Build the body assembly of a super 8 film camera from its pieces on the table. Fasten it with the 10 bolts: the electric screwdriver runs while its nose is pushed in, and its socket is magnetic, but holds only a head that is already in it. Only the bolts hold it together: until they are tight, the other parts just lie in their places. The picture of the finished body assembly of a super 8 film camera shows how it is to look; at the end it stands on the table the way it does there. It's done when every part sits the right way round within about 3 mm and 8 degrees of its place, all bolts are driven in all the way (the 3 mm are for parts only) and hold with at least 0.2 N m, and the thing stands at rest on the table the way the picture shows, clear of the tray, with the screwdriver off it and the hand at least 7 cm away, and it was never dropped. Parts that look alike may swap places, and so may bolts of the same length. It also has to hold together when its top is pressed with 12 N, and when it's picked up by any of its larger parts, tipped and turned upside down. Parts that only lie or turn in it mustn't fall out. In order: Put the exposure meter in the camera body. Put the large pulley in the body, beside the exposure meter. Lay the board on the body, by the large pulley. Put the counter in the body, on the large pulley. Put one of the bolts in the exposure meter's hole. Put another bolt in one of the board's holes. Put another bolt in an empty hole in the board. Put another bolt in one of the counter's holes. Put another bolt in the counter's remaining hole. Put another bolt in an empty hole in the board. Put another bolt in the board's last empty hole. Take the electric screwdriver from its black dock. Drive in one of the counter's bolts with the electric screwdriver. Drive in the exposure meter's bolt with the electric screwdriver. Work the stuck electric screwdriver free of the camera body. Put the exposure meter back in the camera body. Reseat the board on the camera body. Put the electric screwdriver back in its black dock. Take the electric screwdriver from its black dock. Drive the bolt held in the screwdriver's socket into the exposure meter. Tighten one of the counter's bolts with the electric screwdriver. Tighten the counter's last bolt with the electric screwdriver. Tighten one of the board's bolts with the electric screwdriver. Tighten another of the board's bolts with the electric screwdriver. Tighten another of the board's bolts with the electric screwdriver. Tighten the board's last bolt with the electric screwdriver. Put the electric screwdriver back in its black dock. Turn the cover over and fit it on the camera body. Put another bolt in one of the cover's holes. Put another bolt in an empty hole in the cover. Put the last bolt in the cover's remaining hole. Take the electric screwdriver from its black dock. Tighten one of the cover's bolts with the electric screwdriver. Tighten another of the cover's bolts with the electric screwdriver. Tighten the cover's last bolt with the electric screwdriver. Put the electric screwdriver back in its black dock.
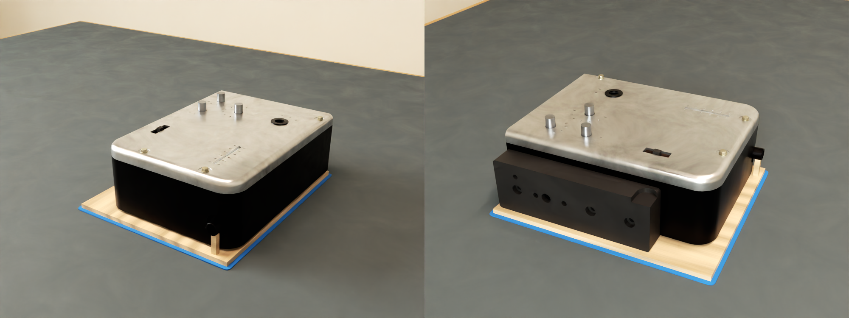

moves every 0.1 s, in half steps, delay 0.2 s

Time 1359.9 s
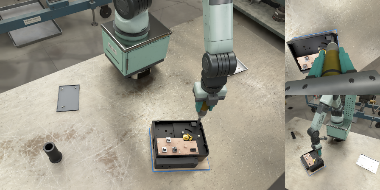C553 R567659355512599503599487506033e541543408

R508506502499500498500
R508504502500502500500
hold
hold
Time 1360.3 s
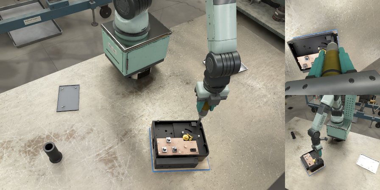C553 R568658355510600502599490507033e543543409

hold
hold
R503506501500498496500
hold
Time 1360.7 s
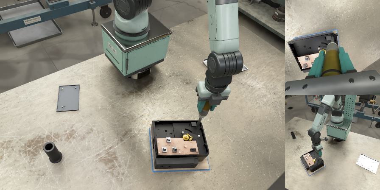C553 R569658355508600502599492506033e543543409

hold
hold
hold
hold
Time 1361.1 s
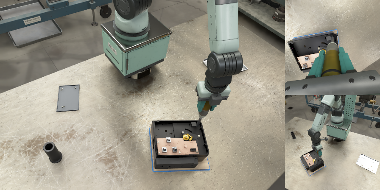C553 R569658355509600503599491506033e543543409

hold
hold
hold
hold
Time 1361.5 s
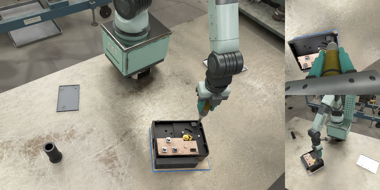C553 R569658355508600503599491506033e543543409

hold
hold
hold
R503506501
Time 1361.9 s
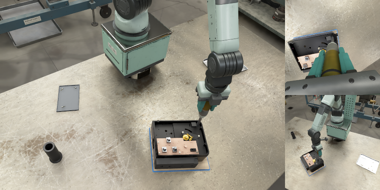C553 R569658355508600503599492506033e544544409

hold
hold
R506502501499500498500
R510498501498500501500
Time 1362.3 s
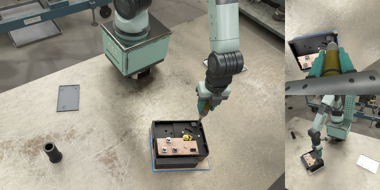C553 R569658355508600503599491506033e543543409

R507496500499500503500
R507494500499500503500
R507494500499500503500
R507488500500500504500
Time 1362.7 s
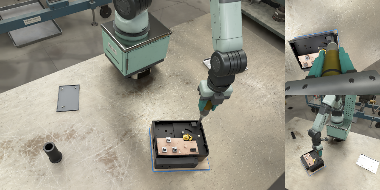C553 R570657355506600503600494506033e545544410

R504488500499500503500
hold
hold
hold
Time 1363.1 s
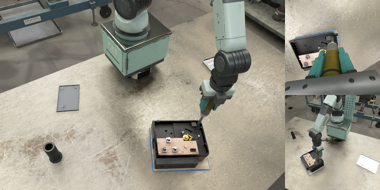C553 R571657355504600502600496506033e546544411

hold
hold
hold
hold
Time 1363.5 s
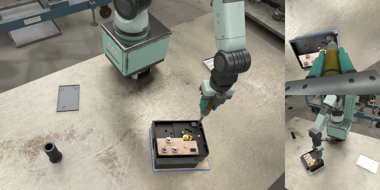C553 R571657356503600502600496506033e546544411

hold
hold
hold
hold
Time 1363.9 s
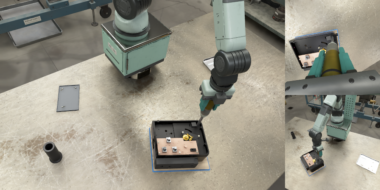C553 R571657355504600502600496506033e546544411

hold
hold
hold
hold
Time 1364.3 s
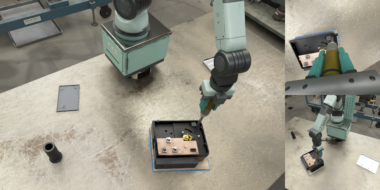C553 R571657355504600502600496506033e546544411

hold
hold
hold
hold
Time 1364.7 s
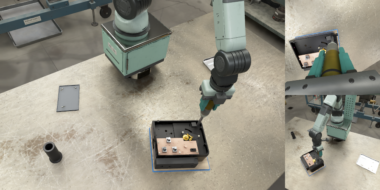C553 R571657355504600502600496506033e546544411

R503490498
R502492499500500500500
R502494499
R502496499500500500500
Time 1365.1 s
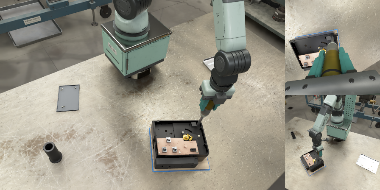C553 R571657355504600503600496506033e546544411

hold
R501496497
hold
hold
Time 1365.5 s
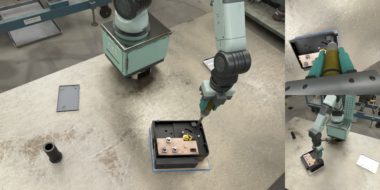C553 R570657355504600503600496506033e546544410

hold
hold
hold
hold
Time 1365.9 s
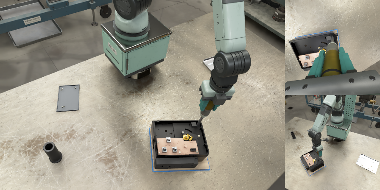C553 R570657355504600503600496506033e546544410

hold
hold
hold
hold
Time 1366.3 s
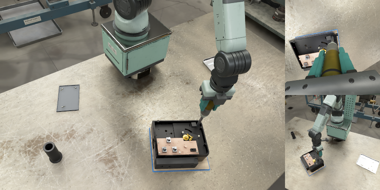C553 R570657355504600503600496506033e546545410

hold
R502496499499500498500
hold
hold
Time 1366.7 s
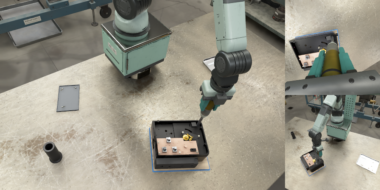C553 R571657355504600503600496506033e546545410

hold
hold
hold
hold
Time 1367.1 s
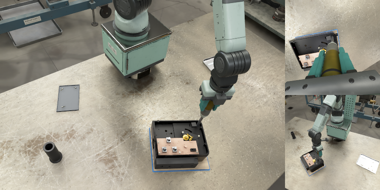C553 R570657355504600503600496506033e546544410

hold
hold
R500498500
R500498500500500500500
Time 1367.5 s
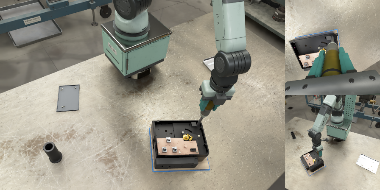C553 R571657355504600503600496506033e546544410

hold
hold
hold
hold
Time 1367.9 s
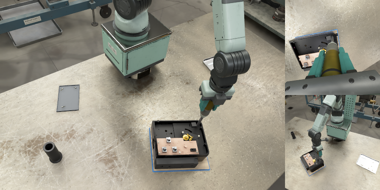C553 R570657355504600503600496506033e546544410

R502498499500500500500
R500498500
hold
hold
